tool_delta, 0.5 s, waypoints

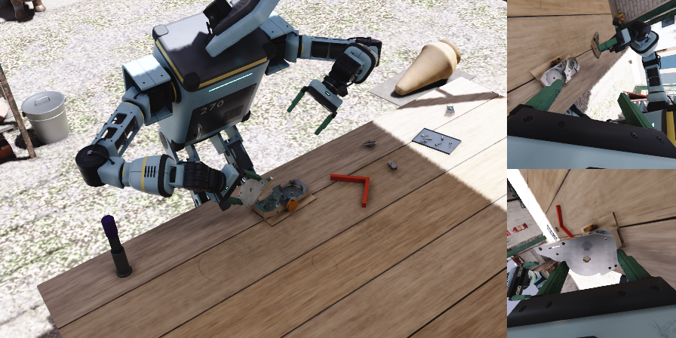R -110 1143 1353, 64 64 43, -62 76 -21, 88. L 75 1021 1526, -67 58 -45, -72 -66 22, 103. Base. Camera 1288, -5 62 78, 100 8 0

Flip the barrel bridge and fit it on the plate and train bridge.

R470415531556483528490 L502469538462537534497 B500500500
